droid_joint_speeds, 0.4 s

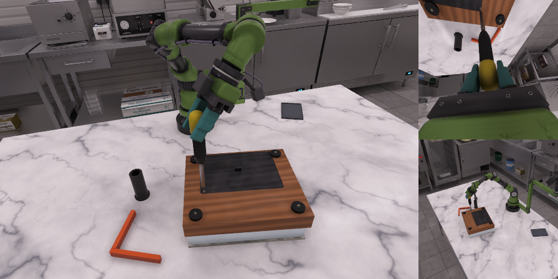R joints 32 45 76 69 153 -137 -22, 495 -72 301, 11 -58 -81, 98 18 0, 39. Camera 941 -127 592, -80 16 -58, 23 97 -5

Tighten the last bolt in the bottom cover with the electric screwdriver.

[0.02, 0.01, 0.00, 0.07, -0.03, 0.05, 0.02, 0.69]
